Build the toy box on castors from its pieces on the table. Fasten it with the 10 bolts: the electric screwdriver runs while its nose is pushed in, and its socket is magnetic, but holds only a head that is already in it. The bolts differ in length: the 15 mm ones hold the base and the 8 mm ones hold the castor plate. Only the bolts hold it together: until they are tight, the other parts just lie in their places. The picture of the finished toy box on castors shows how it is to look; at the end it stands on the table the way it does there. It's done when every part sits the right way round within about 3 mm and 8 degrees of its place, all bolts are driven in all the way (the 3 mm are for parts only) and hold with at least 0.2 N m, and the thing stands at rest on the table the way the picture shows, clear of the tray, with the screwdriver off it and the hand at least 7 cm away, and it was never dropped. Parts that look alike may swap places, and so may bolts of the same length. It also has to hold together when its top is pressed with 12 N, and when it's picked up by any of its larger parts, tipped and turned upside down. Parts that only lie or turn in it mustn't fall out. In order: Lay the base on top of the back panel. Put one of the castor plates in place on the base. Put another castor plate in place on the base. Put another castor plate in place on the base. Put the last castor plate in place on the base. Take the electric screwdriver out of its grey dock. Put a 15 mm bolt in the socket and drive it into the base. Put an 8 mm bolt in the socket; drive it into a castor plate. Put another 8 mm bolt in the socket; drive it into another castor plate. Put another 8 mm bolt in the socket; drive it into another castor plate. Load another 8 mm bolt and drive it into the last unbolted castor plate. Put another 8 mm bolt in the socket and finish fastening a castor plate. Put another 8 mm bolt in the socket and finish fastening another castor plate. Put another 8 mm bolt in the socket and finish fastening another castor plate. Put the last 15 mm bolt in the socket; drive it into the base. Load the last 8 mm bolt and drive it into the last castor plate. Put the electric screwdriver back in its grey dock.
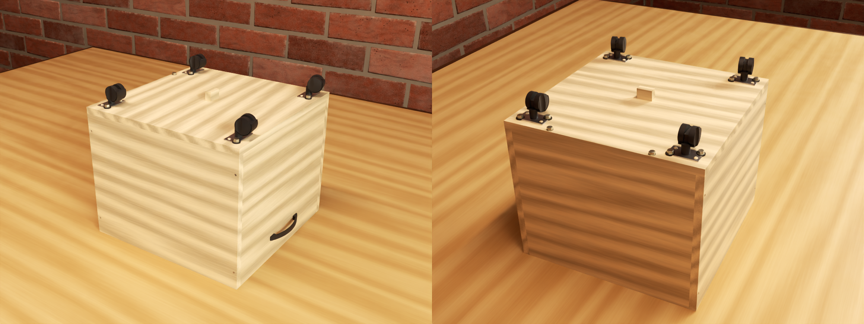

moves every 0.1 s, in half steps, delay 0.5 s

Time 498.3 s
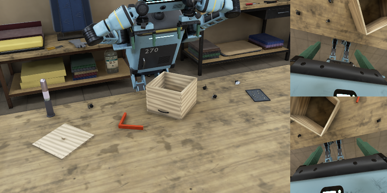C528 R493628645500600500404500471110e423607642 L560626677499600500404499470110e629592704

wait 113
R503502503502500500500
R506502507505502497500
R508504510509504496500
R509506514513504493500e495500503
R512506520517504492500
R516504525520508490500e492502502
R520502528524510489500
R523502532526510488500e493502504
R526500535532512487500e491502504
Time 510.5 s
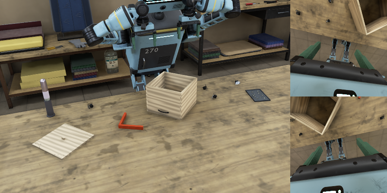C528 R494629647503600506404505473110e423607642 L560626677499600500404499470110e629592704

R529492539536516486500
R531486538540520485500e489506504
R535482538544524485500e485504505
R538470535546526484500e485504505
R541464530550528485500e487506505
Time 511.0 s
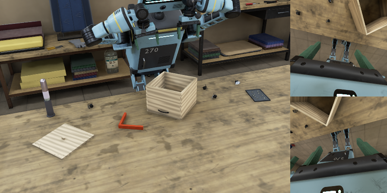C528 R500630655515595529403520485110e421608642 L560627677499600500404499470110e629592704

R541460522557532488500e487512505
R544446513561536487500e485510505
R545440501563540489500e483510506
R548436484568544492500e483510506
R548436467570544493500e485510505
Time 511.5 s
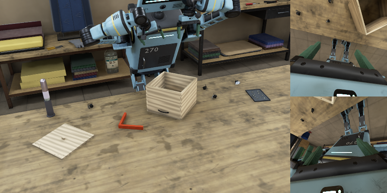C528 R510624665537573558407533518110e418610643 L560627677499600500404499470110e629592704

R548436455568546494500e485508507
R546442445567546498500e485506507
R543448442566544500500
R541456442560544502500e491498506
R537468443556542502500
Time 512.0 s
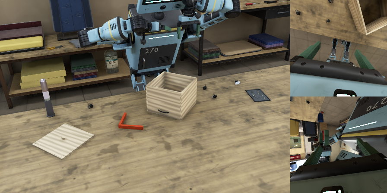C528 R522607663567528569426513566110e414612645 L560626677499600500404499470110e629592704

R533474444556540504500
R529482445554540505500
R524492442554540505500
R518502439557540506500
R511512438557540506500
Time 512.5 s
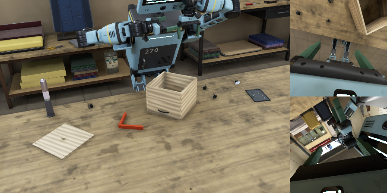C528 R534594648591494541459466585110e411612646 L560626677499600500404499470110e629593704

R503520438555542507500
R495532438555542507500
R487540439555542507500
R479548441555544507500e498494502
R472554445553546507500
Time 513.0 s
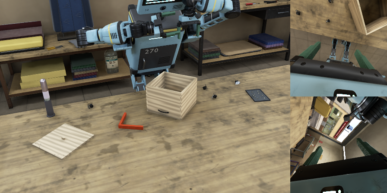C528 R540593631599488500491424564110e410610647 L560626677499600500404499470110e629592704

R460558445553548507500
R444560440554550505500
R429554435557556498500
R414552432560560493500
R402550433561564489500
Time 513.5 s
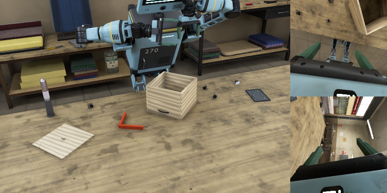C528 R536604615591505458513402516110e409608648 L560626677499600500404499470110e629592704

R391548441563566487500
R384548453564568484500
R383546468562568483500
R388546483560566483500
R396542500556562486500
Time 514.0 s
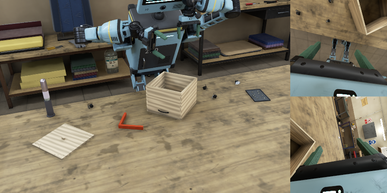C528 R515619598560536429502410457110e406609650 L560626677499600500404499470110e629592704

R402538512553558489500
R411532523549554490500
R419528532547550492500e486514509
R428522538544544495500
R435518540540540496500
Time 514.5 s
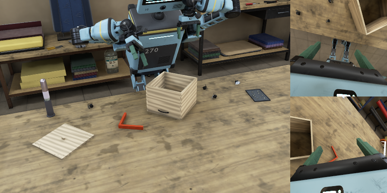C528 R485632592524571434453449428110e401611654 L560626677499600500404499470110e629592704

R443510541536538496500
R449506539535534499500
R457504538531528500500
R462502535527524500500
R466500532525520501500
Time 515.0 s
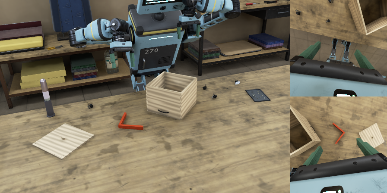C528 R463639601506592463420482442110e396614657 L560626677499600500404499470110e629592704

R473498528520516500500e494510501
R479496525516514501500
R481498518513512501500
R486500513511508502500
R492498510506504501500
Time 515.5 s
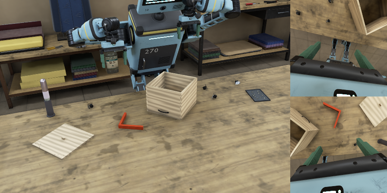C528 R452640611501599488408496462110e393614660 L560626677499600500404499470110e629592704

hold
R498500502502500500500
R500500500
hold
hold
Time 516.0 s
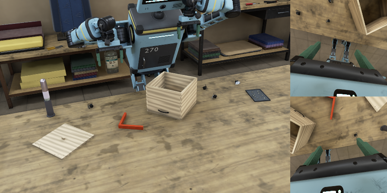C528 R447640616499600499404499470110e392616660 L560626677499600500404499470110e629592704

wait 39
R500502498500504500460
R495508495500514500460
R491518488500524500460
R488526480500536500460
R484532475500546500460
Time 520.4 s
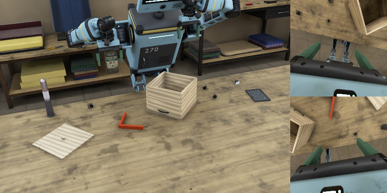C528 R447640616500600500404500470110e392616660 L560626677499600500404499470110e629591704

R480538472500556500464
R477540468500562500500
R477540468500564500500
R478540466498564502500
R476542466500562502500e500504500
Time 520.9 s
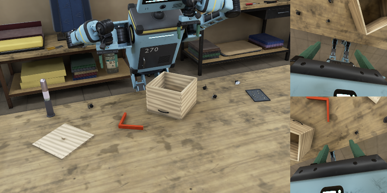C528 R445645612500600501400500497051e392618660 L560626677499600500404499470110e629591704

R474542465500562500500
R472540463498564500500
R472542465498564500500
R475540467498562500500
R475542467500562500500
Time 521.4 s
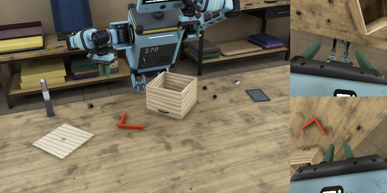C528 R439656603499600501415499553030e392621660 L560626677499600500404499470110e629591704

R476542464500564500500
R475544460498564500500e512506487
R477544460498562500500
R478542462500562500500
R476544466500562500500
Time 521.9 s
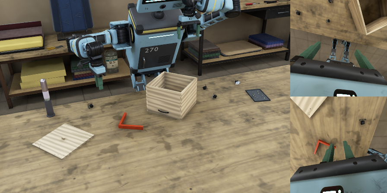C528 R431668593500600501460499592030e392624659 L560626677499600500404499470110e629591704

R477540468498560500500
R478536472498554500500
R481530477500546500500
R488524482500534500500e510500490
R494514489498522500500
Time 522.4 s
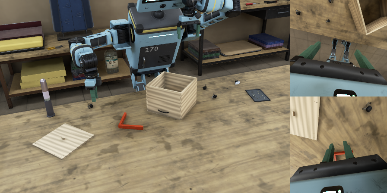C528 R425679583500600501519499598030e397627654 L560626677499600500404499470110e630591704

R495504495
R498498498500502500500
R500502500
hold
hold
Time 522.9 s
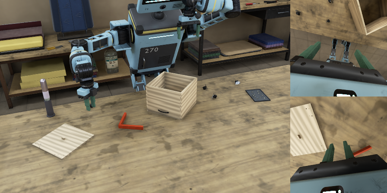C528 R420687577500600501555499584030e400629651 L560627677499600500404499470110e629593704

hold
B501498500
B504492500
B508486500
B512480500
B515475499
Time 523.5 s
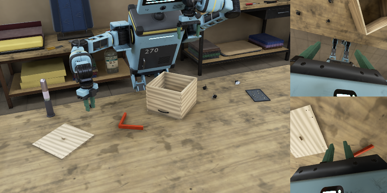C528 R420687577500600501555499583030e400629651 L560626677499600500404499470110e629592704

B517470499
B519467499
B520466500
B520465500
B520466499
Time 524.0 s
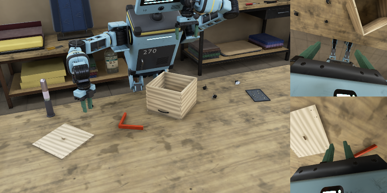C528 R415687572500600501555499583030e393629644 L555626671499600500404499470110e623592697

B519467499
B517470499
B515474500
B513479500
B509484500
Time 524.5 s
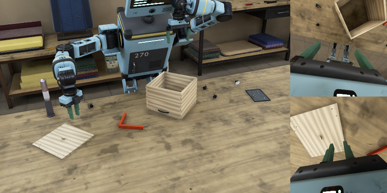C528 R400687556500600501555499583030e379629629 L540626655499600500404499471110e608592681

B505491499
hold
hold
hold
hold
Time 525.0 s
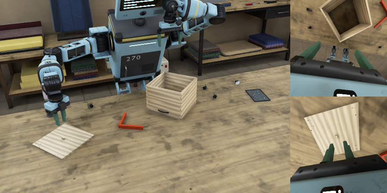C528 R388687544500600501556499583030e368629618 L528626643499600500404499471110e597592670

hold
hold
hold
hold
hold
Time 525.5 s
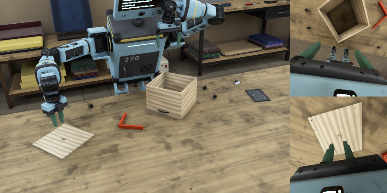C528 R387687543500600501556499583030e367629618 L528626642499600500404499471110e597592669

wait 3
R506506501
R513514501498498500500
R513520501
R506522501
R502518500
hold
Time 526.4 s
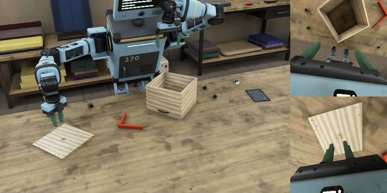C528 R387687543500600501556499583030e367629617 L527626642499600500404499471110e597592669

hold
hold
hold
hold
hold
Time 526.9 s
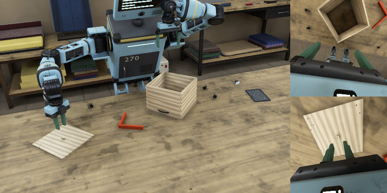C528 R389692543500600500555500583030e367630617 L527626642499600500404499471110e597592669

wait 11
R500504500
R498520500
R496536501
R498552498
R499558496
R500554498
R498542500
R498528502
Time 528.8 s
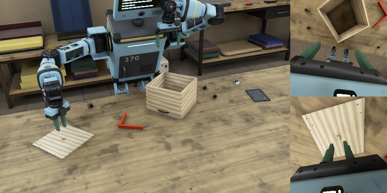C528 R389696544500600500555500583030e368632617 L527626642499600500404499471110e597592669

R500518502
R500510500
R500504500
R502502500
hold
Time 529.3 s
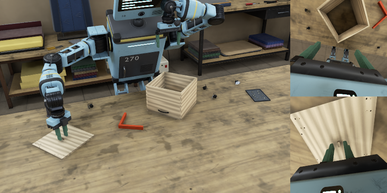C528 R389708543500600500555500583030e369637616 L527626642499600500404499471110e597592669

hold
hold
hold
hold
hold
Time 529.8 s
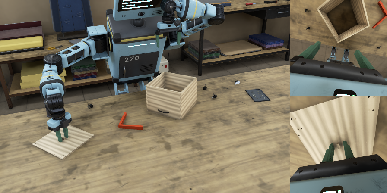C528 R389710543500600500555500584030e369638616 L527626642499600500404499471110e597592669

hold
hold
hold
hold
hold
hold
R500500500500502500470
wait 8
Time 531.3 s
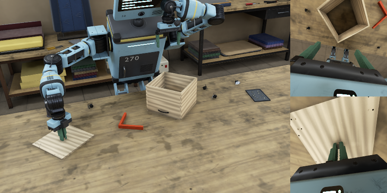C528 R389710543500600500556500583007e369638616 L527626642499600500404499471110e597592669

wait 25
R500492500
R500474500e496484501
R509458502500490500500
R522450510500476500500
R540454516500460500500
R558462521500444500500
R567466525500436500500
R567466527500434500500e503484497
R565468525502434500500
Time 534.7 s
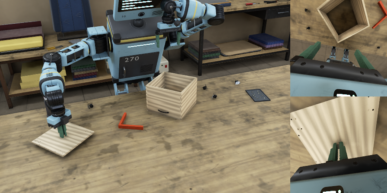C528 R391703544500600500548500588007e368634617 L527626642499600500404499471110e597593669

R568468522502434500500
R571470526502434500500
R569470526500434498500e514486489
R567472527500434500500
R569470524500436500500
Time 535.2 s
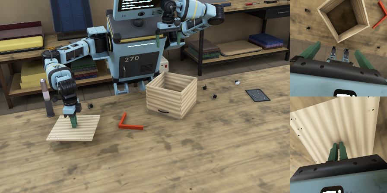C528 R408693551500600500492500600007e368631617 L527626642499600500404499471110e597592669

R568468522500436500500
R567468525500434500500
R567466527500434500500e529482484
R567466527500434500500
R569466524502434500500
